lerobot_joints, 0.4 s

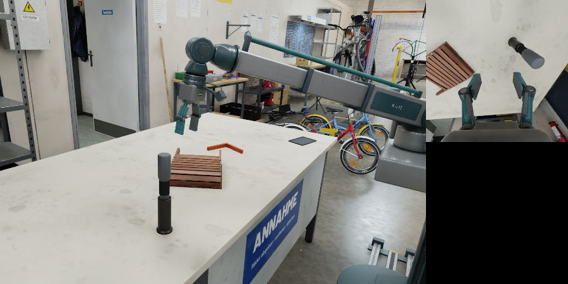R joints -50 103 213 213 -1 -95 45, 632 679 286, 10 10 -99, -9 99 9, 64. Torso joints 580. Base. Camera 84 1383 540, 51 -80 -31, -83 -55 4
{"j1.pos": -49.7, "j2.pos": 103.2, "j3.pos": 213.4, "j4.pos": 213.4, "j5.pos": -0.8, "j6.pos": -95.1, "j7.pos": 44.7, "grip.pos": 67, "t1.pos": 580.0, "forward.pos": 0.0, "left.pos": 0.0, "turn_left.pos": 0.0}

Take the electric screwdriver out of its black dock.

{"j1.pos": -53.7, "j2.pos": 101.9, "j3.pos": 262.6, "j4.pos": 262.6, "j5.pos": -0.2, "j6.pos": -101.1, "j7.pos": 56.8, "grip.pos": 65, "t1.pos": 580.0, "forward.pos": 0.0, "left.pos": -0.2, "turn_left.pos": 0.0}
